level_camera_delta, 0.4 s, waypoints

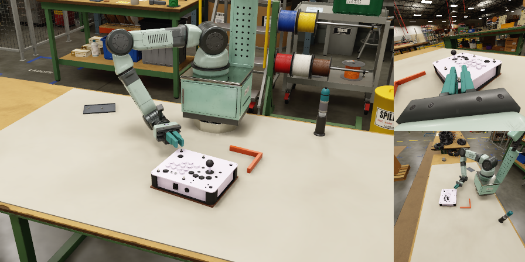R -64 740 1378, 47 1 -88, -88 -4 -47, 13. Camera 829, 0 45 89, 100 0 0

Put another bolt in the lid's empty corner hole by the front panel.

R400498563514487547500
